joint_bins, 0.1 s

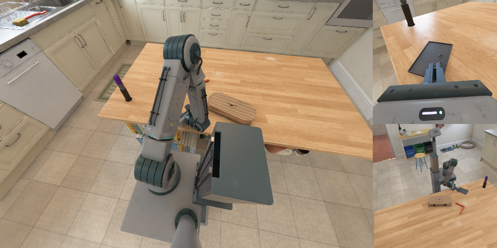R joints 96 48 -24 140 101 82 -1, 81 -381 17, 75 -50 -44, -55 -83 0, 6. Torso joints 431. Base. Head -80 58. Camera -65 82 668, 9 -52 -85, -99 -17 0

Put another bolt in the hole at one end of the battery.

127 124 127 129 126 127 131 0 128 128 128 128 128 128
